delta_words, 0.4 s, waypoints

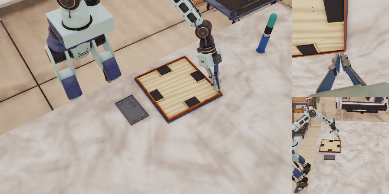R 315 1033 900, 29 89 -35, 75 1 66, 6. Base. Camera 1099, -1 78 63, 100 1 0

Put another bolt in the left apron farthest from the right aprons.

R right 2 down 15 ccw 1 tipright 1 close 6 B500500500
